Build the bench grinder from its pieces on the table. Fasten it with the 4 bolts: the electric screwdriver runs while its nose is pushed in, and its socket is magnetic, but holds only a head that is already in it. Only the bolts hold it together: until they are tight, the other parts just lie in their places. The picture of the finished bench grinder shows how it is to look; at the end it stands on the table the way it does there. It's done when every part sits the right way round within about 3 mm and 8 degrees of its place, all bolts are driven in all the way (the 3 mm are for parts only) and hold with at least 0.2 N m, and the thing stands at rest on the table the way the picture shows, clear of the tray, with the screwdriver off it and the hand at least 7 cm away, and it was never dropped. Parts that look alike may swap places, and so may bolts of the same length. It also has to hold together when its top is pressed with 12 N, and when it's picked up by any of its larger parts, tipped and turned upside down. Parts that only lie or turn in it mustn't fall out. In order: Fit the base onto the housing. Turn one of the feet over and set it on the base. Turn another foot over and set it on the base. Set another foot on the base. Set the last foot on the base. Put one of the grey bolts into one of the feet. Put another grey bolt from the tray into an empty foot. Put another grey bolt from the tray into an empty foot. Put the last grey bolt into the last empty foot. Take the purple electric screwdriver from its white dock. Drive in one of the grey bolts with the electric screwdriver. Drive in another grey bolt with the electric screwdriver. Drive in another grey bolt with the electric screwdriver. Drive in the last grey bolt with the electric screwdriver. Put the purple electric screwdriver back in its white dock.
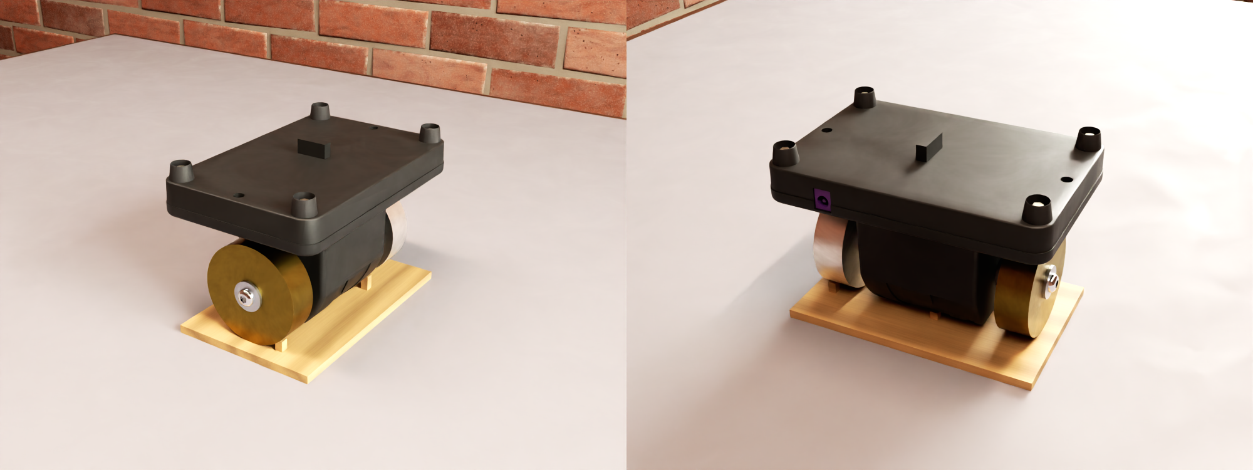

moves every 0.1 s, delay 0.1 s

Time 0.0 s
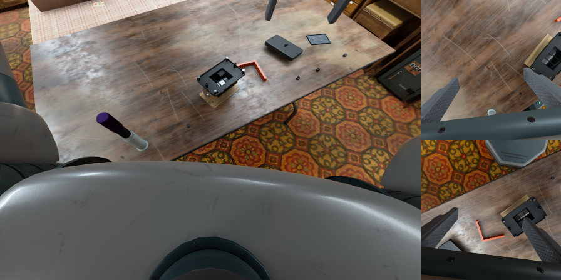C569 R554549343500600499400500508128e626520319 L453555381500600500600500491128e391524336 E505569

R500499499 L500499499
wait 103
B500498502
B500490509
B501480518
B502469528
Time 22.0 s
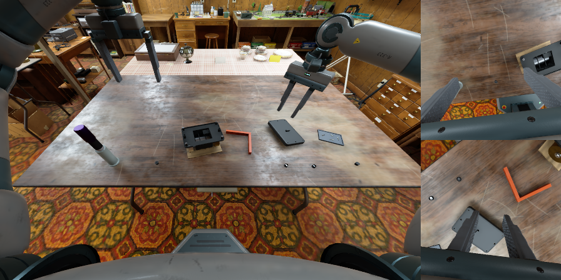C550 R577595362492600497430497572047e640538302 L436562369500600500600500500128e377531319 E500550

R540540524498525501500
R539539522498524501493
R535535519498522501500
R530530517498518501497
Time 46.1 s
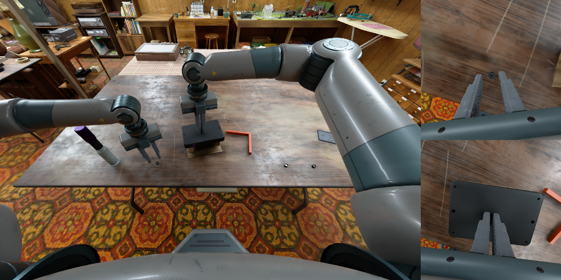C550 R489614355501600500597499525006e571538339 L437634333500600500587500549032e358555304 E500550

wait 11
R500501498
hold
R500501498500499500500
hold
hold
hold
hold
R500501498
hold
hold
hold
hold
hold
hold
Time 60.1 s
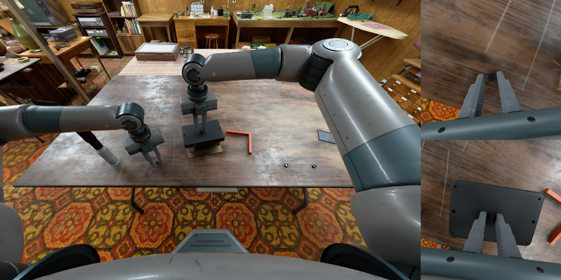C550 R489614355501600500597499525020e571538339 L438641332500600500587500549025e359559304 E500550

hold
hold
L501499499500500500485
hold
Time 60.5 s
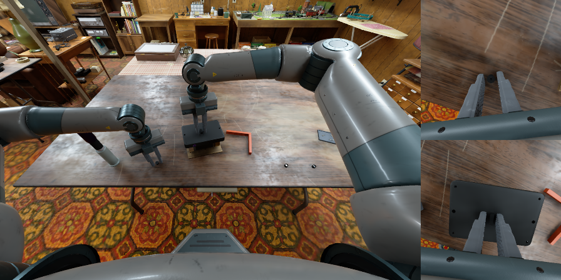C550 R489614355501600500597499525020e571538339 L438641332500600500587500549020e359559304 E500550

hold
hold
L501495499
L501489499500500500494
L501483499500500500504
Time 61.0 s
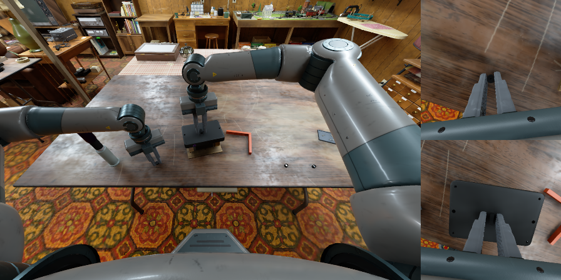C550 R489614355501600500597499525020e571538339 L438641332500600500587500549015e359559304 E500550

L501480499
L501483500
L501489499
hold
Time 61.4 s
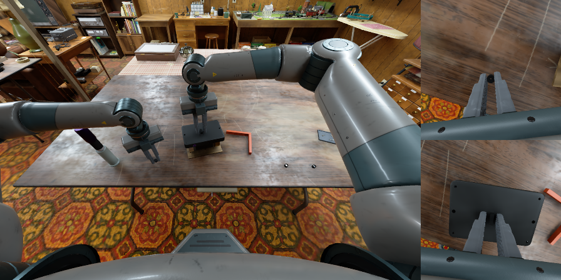C550 R489614355501600500597499525020e571538339 L438635332500600500587500549015e359556304 E500550

hold
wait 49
L501498500
R501497499 L502496500500500499500
R501494499 L505493500500499498500
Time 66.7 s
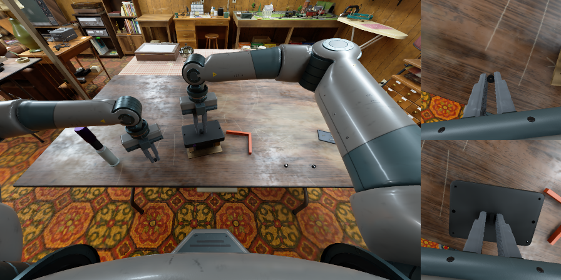C550 R489614355501600500597499525020e571538339 L438634332500600500587500549015e359556304 E500550

R501488499 L510486500500498494500
R502483498500500502500 L516479500500496489500
R503478496500499506500 L525471500499494483500e489493487
R504474494500498510504 L533464500499493478500
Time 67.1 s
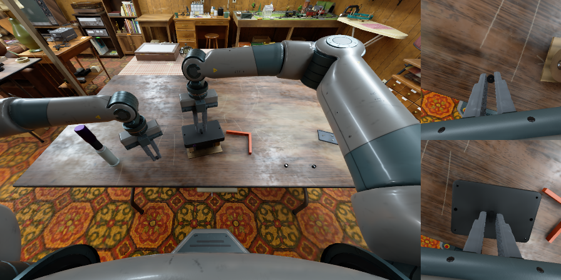C551 R490610357499600500597501525020e575536341 L444629335511599500584490553015e358555305 E500550

R506472492500497516500 L541458500498492473500
R508471490500496522500 L546454500497491470500
R511469487501496528500 L548451501495490468500
R513467485502495532500 L548449501494490467500
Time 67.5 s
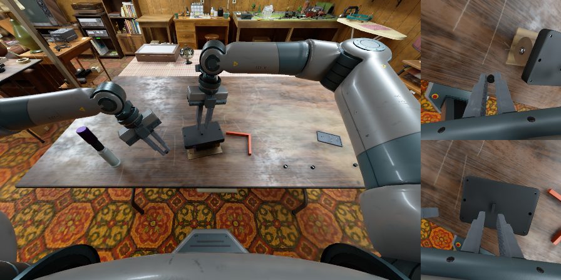C550 R492601353476597500592523531024e592538338 L458614333543590500570466563015e354555295 E500550

R514467483502495535500 L547447501494491466500
R514465483502495536500 L547446500493492466500
R514465483503495536500 L546445500492492466500e496513493
R515463483504495536504 L545445502491493466500
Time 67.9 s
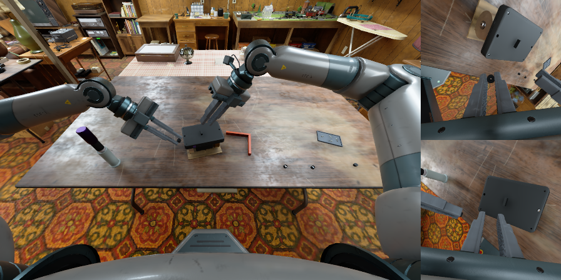C550 R496589347438579499573557537024e618550327 L474596334574567500546449573015e351559291 E500550

R516463483504496536500 L544445503491494466500
R517461483504496536500 L543445503491495467500
R517461483504497536500 L541446502490495468500
R516462484505497536500 L538449501490496469500
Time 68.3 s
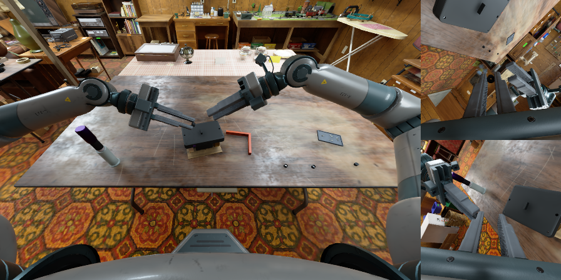C550 R501576340412547500542580542028e635566307 L488578334594534499521444580015e351566294 E500550

R514464485505498534500 L533455500491498472500
R511468487505499531503 L526463500492499476500e517534512
R507473490504500525500 L519473500494499483500
R502479491503500519496 L512482500496499488500
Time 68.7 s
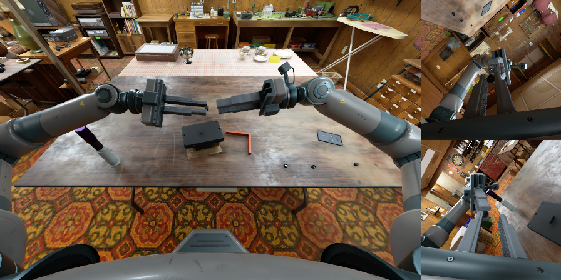C550 R505565336401512501511587548031e641582294 L497564335600506499504449586015e356576298 E500550

R498486494502500513500 L507489499
R495492496 L503495499
R496496498500499504500
hold
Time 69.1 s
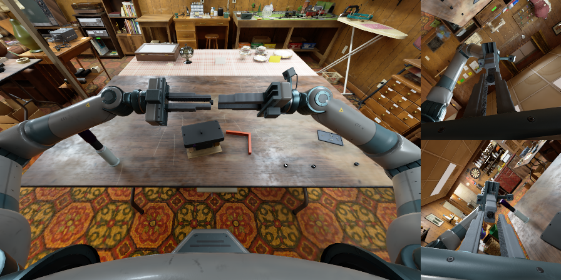C550 R504561335400501501501587549027e640588293 L499561335600500499501450587015e357578299 E500550

hold
hold
hold
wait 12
R499500498500500500492
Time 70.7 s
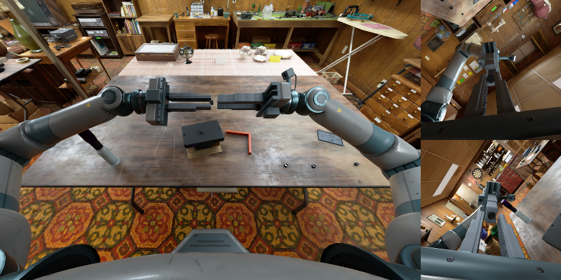C550 R504561335400500500500587549027e640589293 L499561335600500499501450587015e357578299 E500550

R497500498
R496500498
R495500499
R495500499
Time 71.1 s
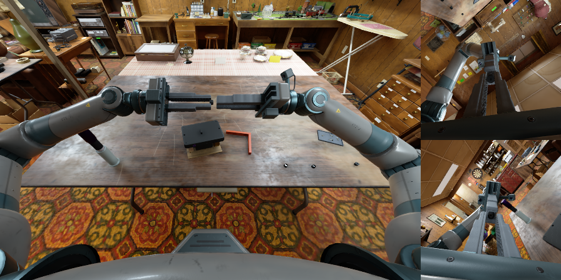C550 R503561335400500500500587549019e639589293 L499561335600500499501450587015e357578299 E500550

R495499499
R495499499
R495499499
R495499499
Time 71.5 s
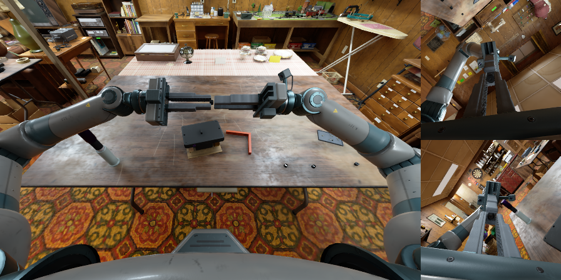C550 R501561335400500500500587549019e639589294 L499561335600500499501450587015e357578299 E500550

R495500499
R495500499
R495500499
R495499498
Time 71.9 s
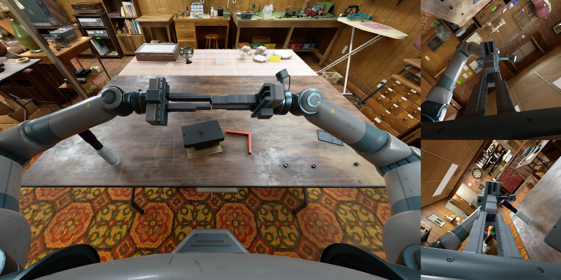C550 R499561335400500500500587549019e637589296 L499561335600500499501450587015e357578299 E500550

R495499498
R501499498
hold
hold
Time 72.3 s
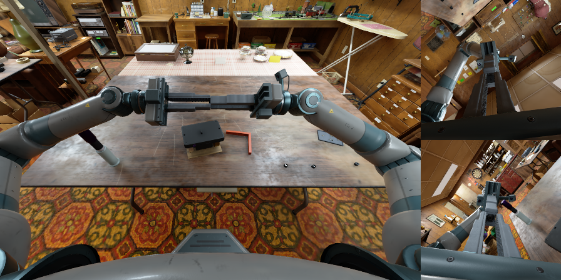C550 R499561335400500501500587549019e638589296 L499561335600500499501450587015e357578298 E500550

hold
hold
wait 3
R500499499500500500491
hold
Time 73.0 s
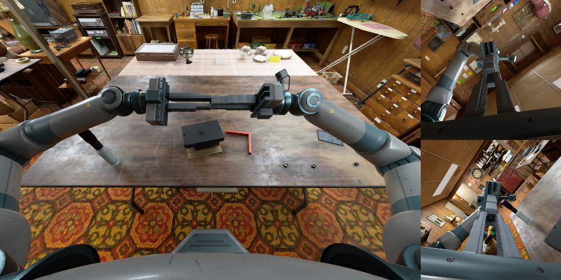C550 R499561335400500500500587549014e638589296 L499561335600500499501450587015e357578298 E500550

hold
hold
R500499499500500500496
R500499499500500500504
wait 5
L500499499500500500514
L500499499500500500511
hold
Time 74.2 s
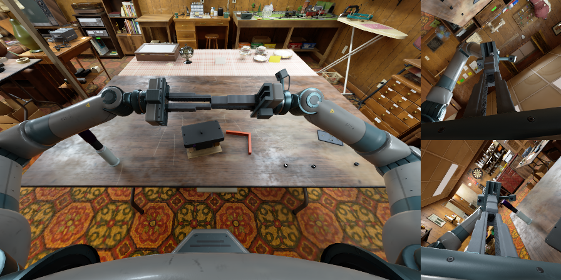C550 R499561335400500500500587549014e637589296 L499561335600500499501450587029e357578298 E500550

hold
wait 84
R500500499500500499500 L498499498
R502501499 L493499498
R504503500500500496500 L484499498
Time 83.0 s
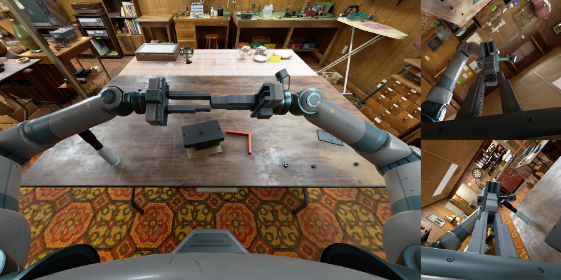C550 R499561335400500500501587549014e638589296 L499561335600500499501450587026e357578298 E500550

R505507501500500492500 L471498499
R505512503501500487500 L458498499
R505518505501500481500 L445499500
R506524507500500475500 L443500499
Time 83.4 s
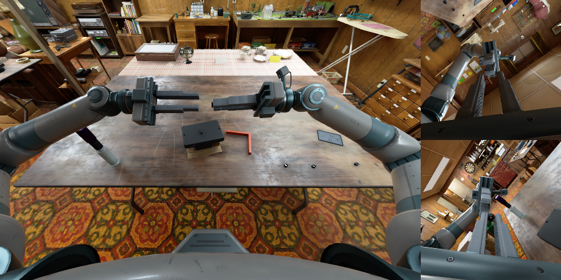C550 R501565336401514500512586549014e640581297 L485561335600500500500450587026e350580288 E500550

R506529509500500470500 L451500498e480497465
R507533510500500467500 L466499497
R507535511500500465500 L483499498
R508535512500501465500
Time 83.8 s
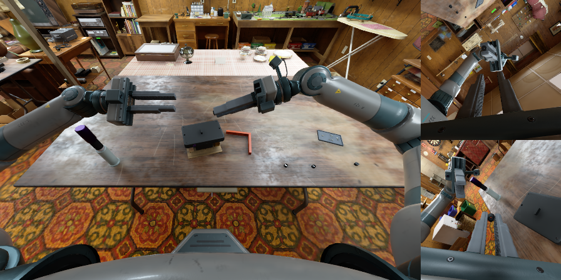C550 R503575339410544499538578549014e639569303 L473561335600500500500450587026e345579279 E500550

R508534512500501464500 L499499499
R509532511501501464500
R509531510501500464500
R509530511501500465500
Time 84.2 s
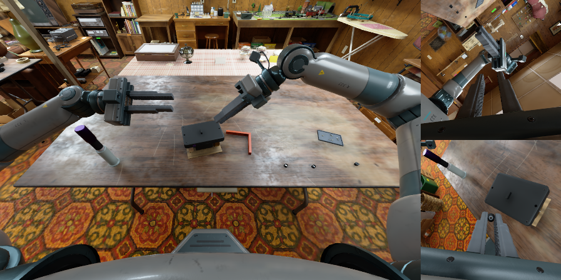C550 R506589343440580500569553549014e626552317 L471561335600500499501450587026e344578277 E500550

R510529511500500465500
R511528511500500466500e446467531
R511527510501500468500
R510524509501500472500
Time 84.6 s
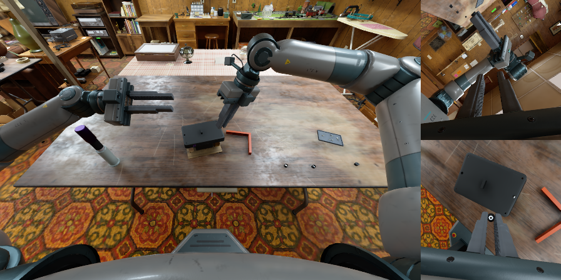C550 R509599347476597499584521549014e608541328 L472561335600500499501450587026e344578277 E500550

R508520507501500477500
R506515505500500484500
R504511502500500490500
R503507501500500495500
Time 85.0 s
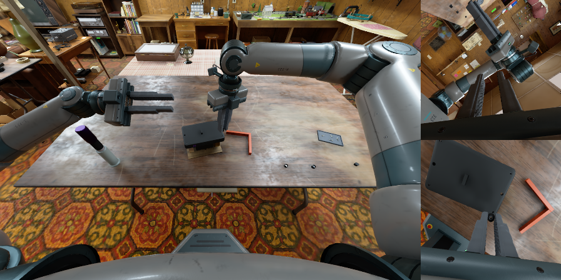C550 R512606350499600499587502549014e596538333 L472561335600500499500450587026e345578277 E500550

hold
hold
hold
hold
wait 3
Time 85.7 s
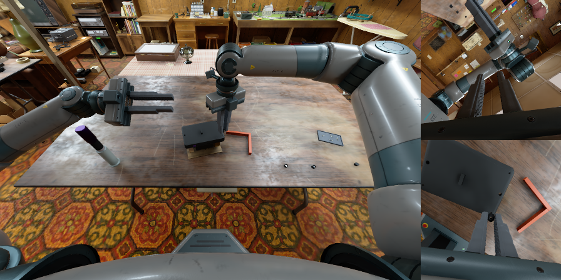C550 R512607350500600499587500549014e595538333 L472561335600500499501450587026e345578277 E500550

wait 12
R501500499
R501504499
R501509499
R502515499
R502518499501500500500
R502516499
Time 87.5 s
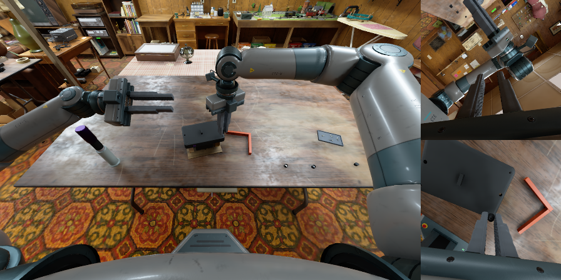C550 R512610350500600499587500549014e595541334 L472561335600500499501450587026e345578277 E500550

R502510499
R501505498
R501502498500500500515
R501500499500500500508
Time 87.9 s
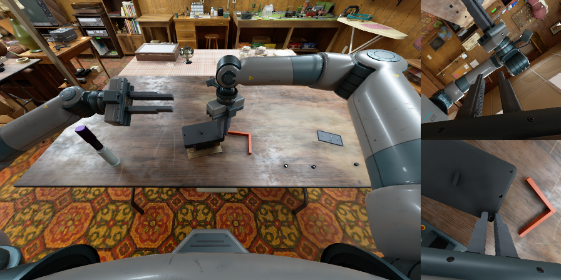C550 R512614350501600500587500549014e595542334 L472561335600500499501450587026e345578277 E500550

hold
hold
R501498499
R500493499
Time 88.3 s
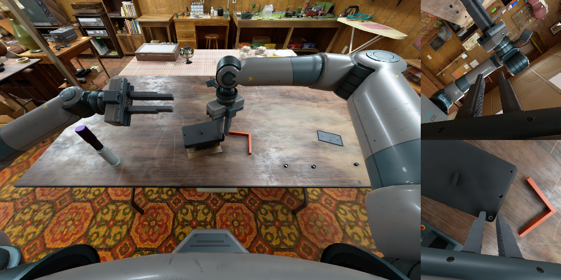C550 R512614350501600500587499549022e595542334 L472561335600500499501450587026e345578277 E500550

R500486499
R500481499
R501480498
R501485498
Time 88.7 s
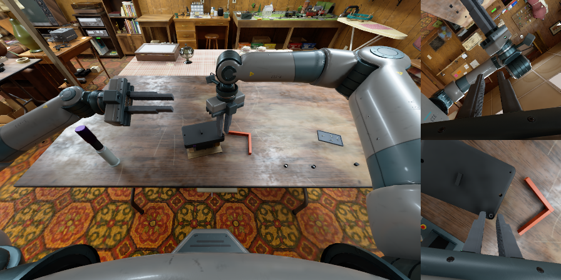C550 R512609350501600500587499549022e595539333 L472561335600500499501450587026e345578277 E500550

hold
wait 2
R501499499
hold
hold
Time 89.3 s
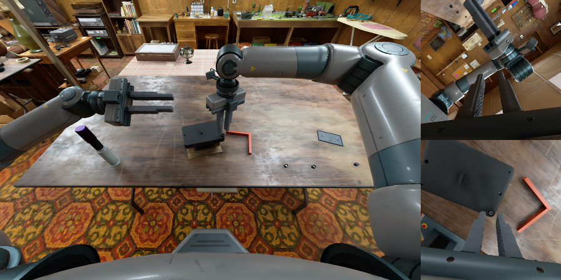C550 R512607350501600500587499549022e595538333 L472561335600500499501450587026e345578277 E500550

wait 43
R502498499
R504497499
R510497498
R518498496500499500504
R529500495
R540502493500498500500e536501484
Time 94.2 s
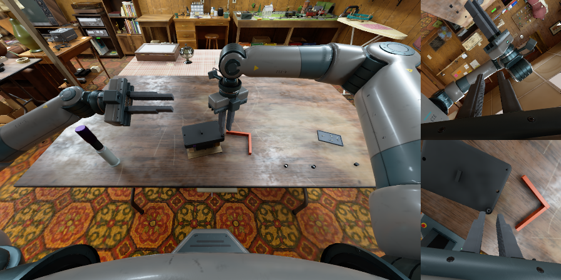C550 R516607349501600500587499550026e600538331 L472561335600500499501450587026e345578277 E500550

R551505493500498500500
R558507493500497500500
R562509492500497500500
R563509492500497500500
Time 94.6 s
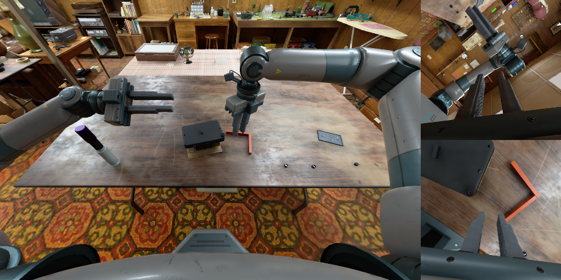C550 R531608347500600500586500552026e613539325 L472561335600500499501450587026e345578277 E500550

R563509492500497500500
R563509492499497500500
R563508492499497499500e544507459
R563507491500497499500
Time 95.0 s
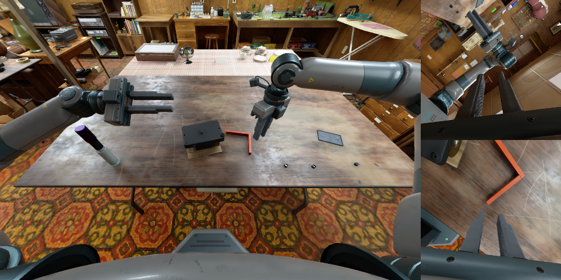C550 R552611345500600500583500555026e631543312 L472561335600500499501450587026e344578277 E500550

R563507491500497499500
R563509490500497500505
R562511490500497500500e534508454
R561511490500497500500
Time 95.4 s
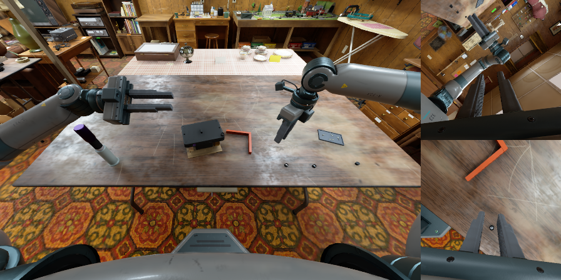C550 R576614342500600500581500558031e648546292 L472560335600500499501450587026e344577277 E500550

R560510491500497499497
R561510491500497499500 L500501499
R561509492500497499500
R562509492500497499500
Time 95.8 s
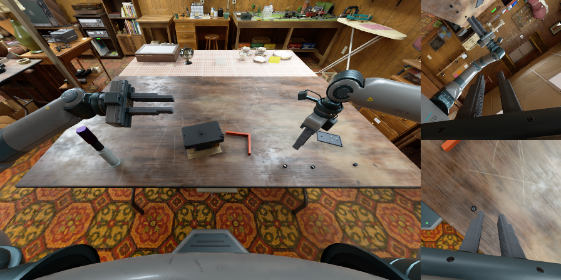C550 R598619342500600500578500563028e659549280 L472562336600500501499450587026e346578276 E500550

R562509491
R562508491500497500500
R562508491500497500505
R562508491500497499500
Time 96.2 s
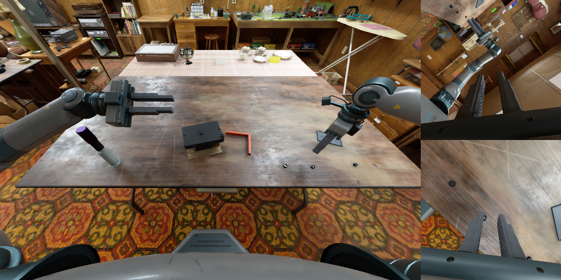C550 R617622340500600499576501565028e663551269 L472561336600500501499450587026e346578276 E500550

R562509490500497499497
R562509491501497499500
R562509491501497499500
R561510492500497499500
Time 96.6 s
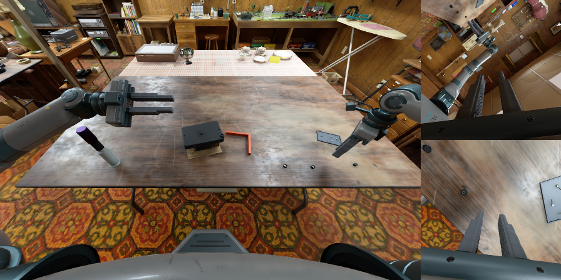C550 R641626338499600500573501568030e666552255 L472561336600500501499450587026e346578276 E500550

R556511493
R549513493500498499500
R539514494501498499505
R529514495
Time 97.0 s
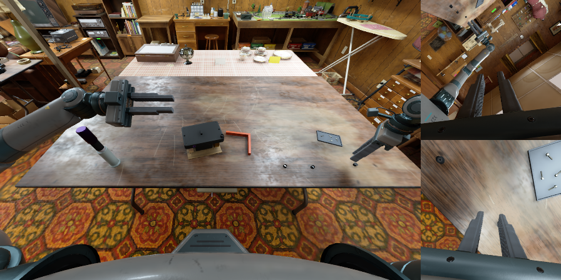C550 R660630336499600499571501570030e667552251 L472561336600500501499450587026e346578276 E500550

R518512496
R510509498500499499497
R504506499
R501503499500500500500
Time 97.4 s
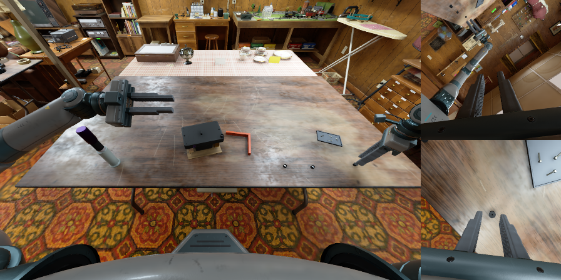C550 R666635335500600500570500571032e667553251 L472561336600500501499450587026e346578276 E500550

hold
R499499499
hold
hold
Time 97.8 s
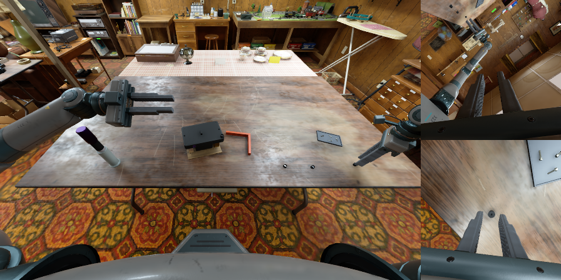C550 R667635335500600500570500571032e667553251 L472561336600500501499450587026e346578276 E500550

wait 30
R500499499500500500496
R500503499
R501508499500500500497
R501514499
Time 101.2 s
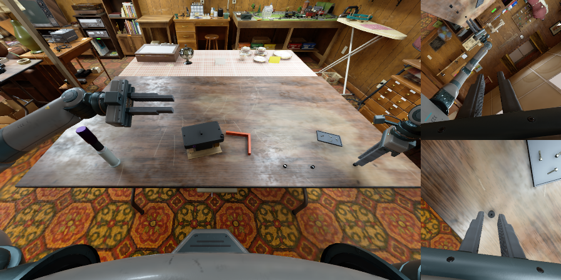C550 R667636335500600500570500571025e667553251 L472561336600500501499450587026e346578276 E500550

R501516500
R500514499
R500510499
hold
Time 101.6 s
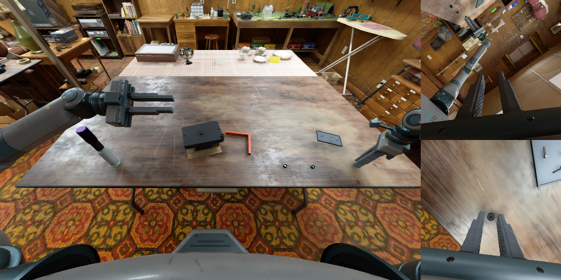C550 R667642335500600500570501571025e667554252 L472561336600500501499450587026e346578276 E500550

hold
hold
R499499500500500499485
hold
